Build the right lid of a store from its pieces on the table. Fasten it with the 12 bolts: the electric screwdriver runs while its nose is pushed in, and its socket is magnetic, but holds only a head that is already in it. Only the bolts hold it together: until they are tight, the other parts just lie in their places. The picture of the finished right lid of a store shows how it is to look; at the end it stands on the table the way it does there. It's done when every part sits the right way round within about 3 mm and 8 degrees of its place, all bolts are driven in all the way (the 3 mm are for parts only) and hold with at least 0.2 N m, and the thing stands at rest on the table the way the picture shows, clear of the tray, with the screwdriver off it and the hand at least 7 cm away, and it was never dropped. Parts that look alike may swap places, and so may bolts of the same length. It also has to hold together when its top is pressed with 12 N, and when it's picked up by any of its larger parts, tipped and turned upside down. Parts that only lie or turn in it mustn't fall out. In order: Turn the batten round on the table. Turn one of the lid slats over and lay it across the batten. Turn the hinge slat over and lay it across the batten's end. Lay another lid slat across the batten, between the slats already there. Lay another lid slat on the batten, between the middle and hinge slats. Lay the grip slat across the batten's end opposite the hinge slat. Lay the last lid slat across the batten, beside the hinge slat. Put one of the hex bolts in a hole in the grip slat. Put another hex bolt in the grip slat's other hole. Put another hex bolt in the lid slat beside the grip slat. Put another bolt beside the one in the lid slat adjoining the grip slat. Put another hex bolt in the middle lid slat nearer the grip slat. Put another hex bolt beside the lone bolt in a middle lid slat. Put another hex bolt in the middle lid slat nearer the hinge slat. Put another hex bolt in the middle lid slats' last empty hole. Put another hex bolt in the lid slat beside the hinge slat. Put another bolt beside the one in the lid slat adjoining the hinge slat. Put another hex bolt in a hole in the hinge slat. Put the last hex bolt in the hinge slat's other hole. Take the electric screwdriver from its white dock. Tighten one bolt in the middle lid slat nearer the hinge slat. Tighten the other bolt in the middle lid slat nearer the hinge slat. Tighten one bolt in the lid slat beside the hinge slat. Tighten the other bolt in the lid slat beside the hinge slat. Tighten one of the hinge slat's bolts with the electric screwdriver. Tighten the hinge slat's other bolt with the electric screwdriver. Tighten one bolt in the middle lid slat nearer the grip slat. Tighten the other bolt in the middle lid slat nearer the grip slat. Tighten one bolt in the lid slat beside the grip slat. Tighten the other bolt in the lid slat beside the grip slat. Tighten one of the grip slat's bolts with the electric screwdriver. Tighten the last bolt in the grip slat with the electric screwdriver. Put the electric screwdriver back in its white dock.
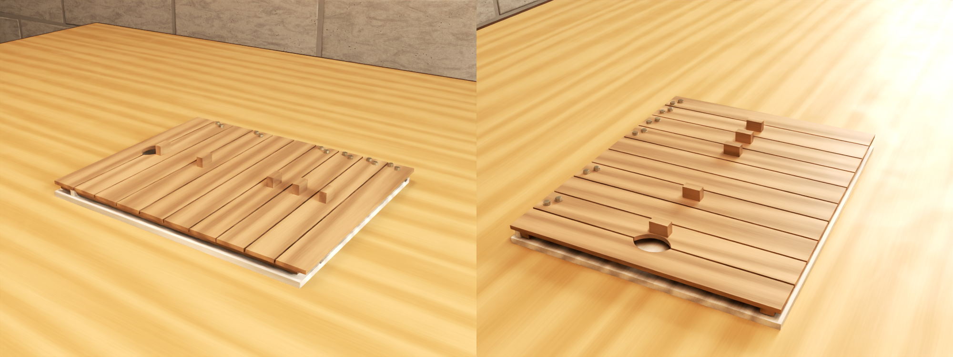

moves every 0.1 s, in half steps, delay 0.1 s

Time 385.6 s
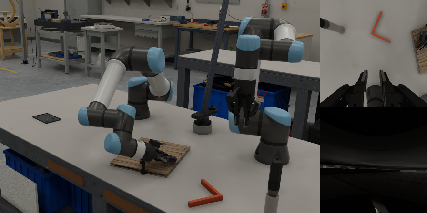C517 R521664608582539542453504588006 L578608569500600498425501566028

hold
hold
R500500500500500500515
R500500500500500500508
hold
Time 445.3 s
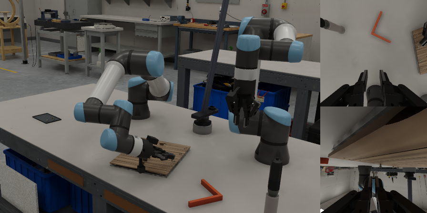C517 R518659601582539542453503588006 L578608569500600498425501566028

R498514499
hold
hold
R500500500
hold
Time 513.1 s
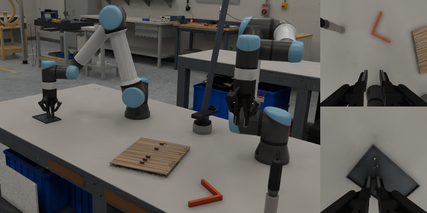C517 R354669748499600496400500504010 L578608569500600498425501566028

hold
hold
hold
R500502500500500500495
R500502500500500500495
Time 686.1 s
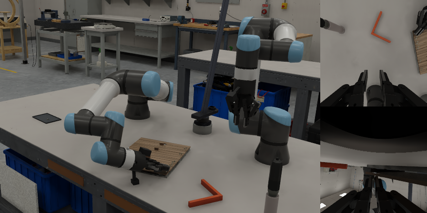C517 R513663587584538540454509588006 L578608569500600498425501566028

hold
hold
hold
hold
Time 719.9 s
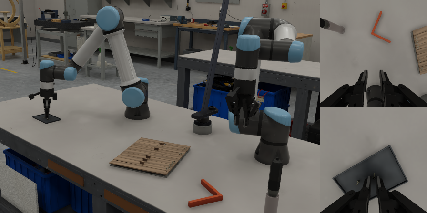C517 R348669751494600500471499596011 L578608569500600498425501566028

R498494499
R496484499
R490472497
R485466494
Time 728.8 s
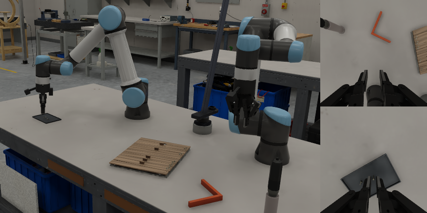C517 R344662750494600500471499596011 L578608569500600498425501566028

R519520505500504500500
R523526508500506500500
R517524506
R508518502500502500500
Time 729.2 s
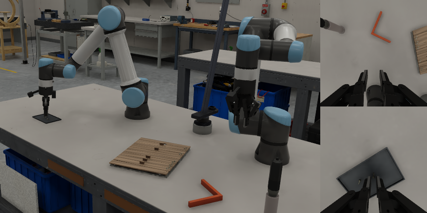C517 R348666751495600500475499597011 L578608569500600498425501566028

R502512501
R502508501
R500504500
hold
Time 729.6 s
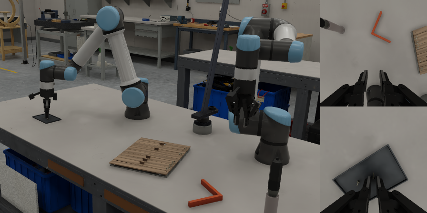C517 R348669751494600500475499597011 L578608569500600498425501566028

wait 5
R500502500500500500489
hold
hold
hold
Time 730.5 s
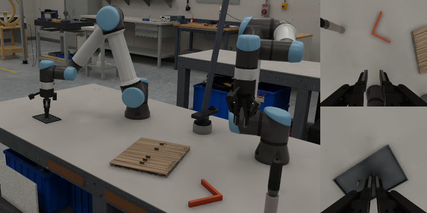C517 R348669751494600500475499597006 L578608569500600498425501566028

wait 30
R500500500
R500492500
R502480499
R511464490498500499500
R522458479497498495500
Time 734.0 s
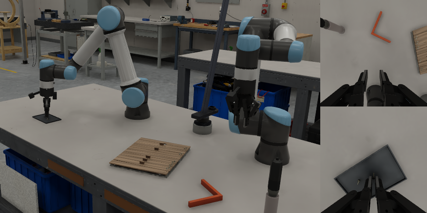C517 R349667751494600500475499597006 L578608569500600498425501566028

R539462461494496492500
R556474442493494488500
R568482431491492485500
R572486428489490485500
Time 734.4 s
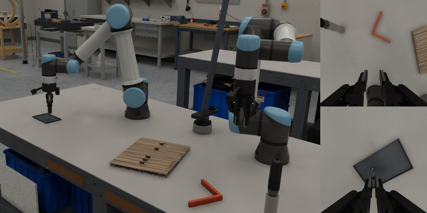C517 R358659741500600495472504596006 L578608569500600498425501566028

R575488426489490485500
R575490424492492483500
R577492427492492482500
R577490427492492482500
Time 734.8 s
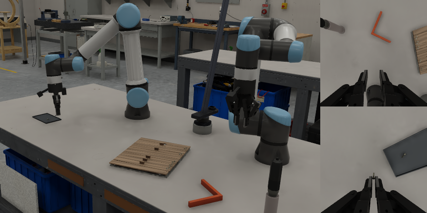C517 R374656725512599490466514593006 L578608569500600498425501566028

R575490424492492482500
R573492426494494482500
R573492426496494483500
R573490424497492481500
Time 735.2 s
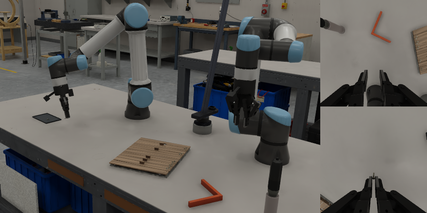C517 R389655711523596487464521591006 L578608569500600498425501566028

R573492424497492481500
R575494424497494481500
R575494426499494481500
R575494426499494481500
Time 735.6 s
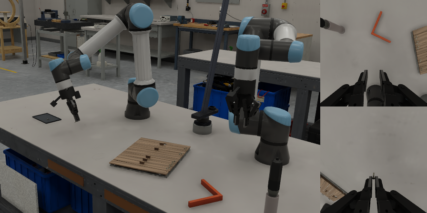C517 R405653694536592487462527589006 L578608569500600498425501566028

R575496426501494482500
R572496430501494482500
R572496428503494480500
R573496426505494481500
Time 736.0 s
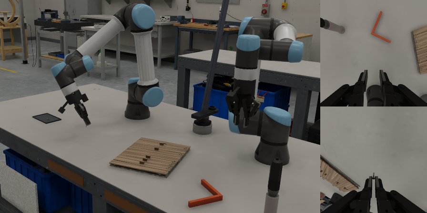C517 R421652679548587490461531587006 L578608569500600498425501566028

R575498426505494481500
R574498428505496483500
R577498427505496483500
R575496426506496483500
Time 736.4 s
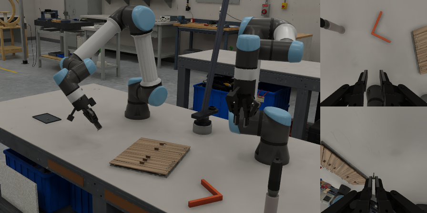C517 R437651663559581496462532587006 L578608569500600498425501566028

R572498428509494482500
R575500426511494482500
R574502428510496484500
R577502427510496484500
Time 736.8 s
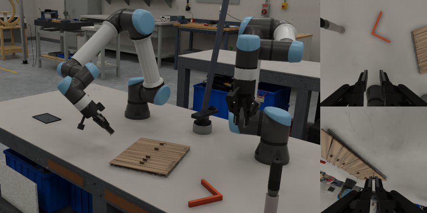C517 R455650645569572506462530587006 L578608569500600498425501566028

R572502428510496484500
R573502426512494485500
R572502428514494487500
R574504428516494488500
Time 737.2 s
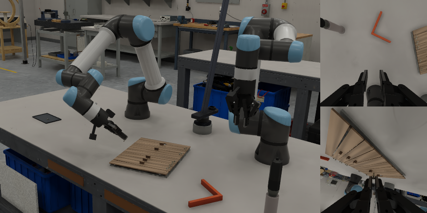C517 R471650629576564515461526588006 L578608569500600498425501566028

R570504427516496488500
R571506425516496488500
R571506425515496489500
R573506426517496490500
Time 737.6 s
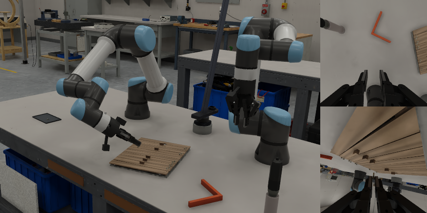C517 R485651616579556524459520589006 L578608569500600498425501566028

R573506426517494490500
R570508427517494490500
R569512431519494490500
R567514435518496492500
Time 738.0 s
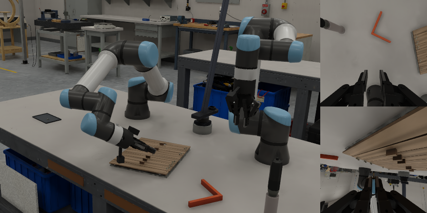C517 R500652600581548534456511589006 L578608569500600498425501566028

R552522449514496493500
R536530464510498494500
R520534480505500495500
R508532494
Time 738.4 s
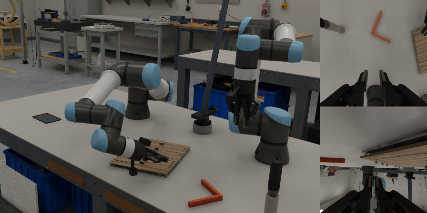C517 R512657588581540542453503588006 L578608569500600498425501566028

R499522498
R498514499
hold
hold
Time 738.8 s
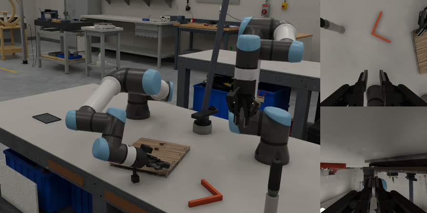C517 R513661588582539542453503588006 L578608569500600498425501566028

hold
hold
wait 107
R498504499
R498506499
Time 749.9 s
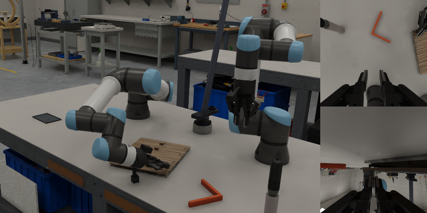C517 R513661588582540542454503588006 L578608569500600498425501566028

R498504499
R498502499
R498502499
R498502499
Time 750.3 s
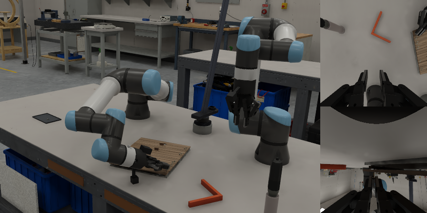C517 R512662587582540542454503588006 L578608569500600498425501566028

R500502500
R500502500
hold
hold
R500502500
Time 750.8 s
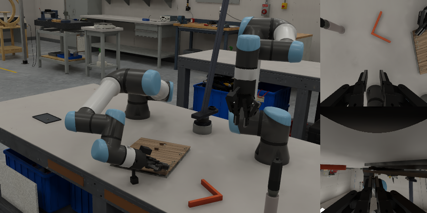C517 R512662587582540542454503588006 L578608569500600498425501566028

hold
hold
R502500499
R502500501
R499502502
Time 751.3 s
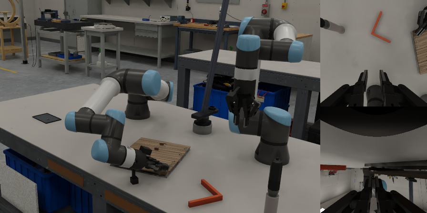C517 R512663587582540542454503589006 L578608569500600498425501566028

hold
hold
hold
R502500501
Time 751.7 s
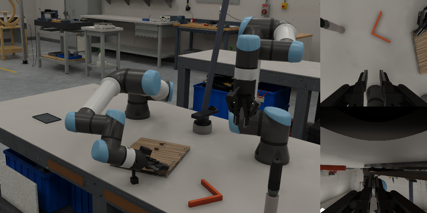C517 R512663587582540542454503589006 L578608569500600498425501566028

R502502499
hold
R501502498
hold
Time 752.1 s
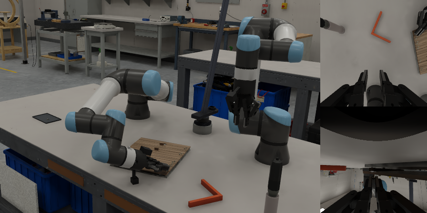C517 R512663587582540542454503588006 L578608569500600498425501566028

hold
R500502500
hold
hold
